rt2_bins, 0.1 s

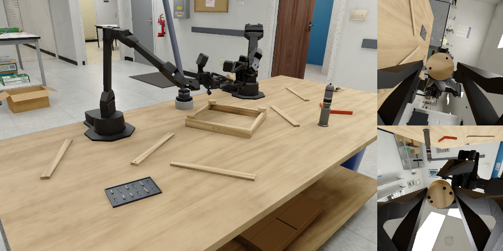R 372 -56 233, 38 92 0, -92 38 0, 40. L 373 -40 236, 22 -97 -10, 15 -7 99, 55. Camera 1199 -961 512, -71 59 -37, 64 77 0

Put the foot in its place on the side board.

0 128 128 128 128 128 128 140 129 127 128 129 128 128 139
